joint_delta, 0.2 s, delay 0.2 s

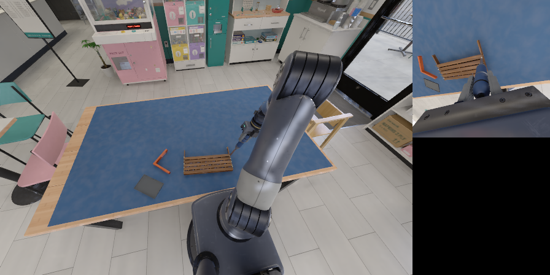R joints 33 38 97 19 54 -39, 417 -162 208, 3 30 -95, -10 -95 -30, 30. Torso joints 578. Base. Camera 14 137 836, 59 -12 -80, -20 -98 0

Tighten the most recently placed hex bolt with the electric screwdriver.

R373423588355406720470 B500500500
